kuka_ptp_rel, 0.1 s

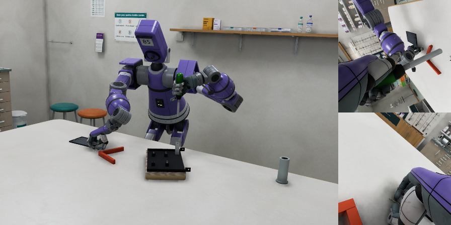R joints 114 -8 -99 28 56 -101 124, 650 -94 756, 1 -10 -99, 7 -99 10, 3, tips 17 34 105, 18 61 108, 6 43 74, -10 40 66. L joints 74 65 -9 108 109 -61 -107, 566 258 1053, 91 -22 -34, 27 96 10, 0, tips 66 -95 79, 21 -31 72, 5 -28 60, -10 -25 54. Torso joints 299. Base. Camera 2004 725 1324, -92 -31 -23, -33 94 4

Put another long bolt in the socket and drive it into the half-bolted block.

R: PTP_REL {A1 -0.02, A2 -0.13, A3 -0.01, A4 -0.28, A5 -0.01, A6 0.08, A7 -0.13}
R: GRIP(5.6)
R: SET_thumb({thumb_x 1.3, thumb_y -1.6, thumb_z 0.8})
L: PTP_REL {A1 0.05, A2 -0.03, A3 -0.04, A4 -0.05, A5 -0.02, A6 -0.03, A7 -0.01}
